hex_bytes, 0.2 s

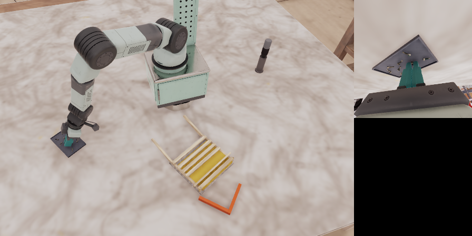R -491 989 645, -47 87 -17, 34 0 -94, 6. Camera 1010, 0 78 62, 100 0 0

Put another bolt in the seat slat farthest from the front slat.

800800800800800800F70
